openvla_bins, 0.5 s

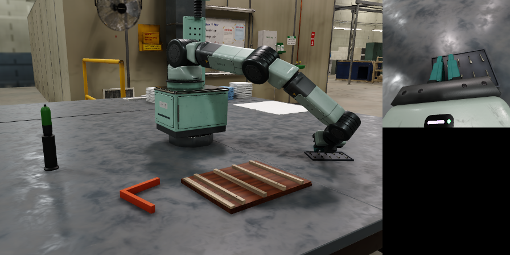R 487 78 1188, 3 38 93, 100 1 -3, 13. Camera 371, 0 -97 -22

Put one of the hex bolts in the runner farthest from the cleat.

129 134 129 128 128 128 37
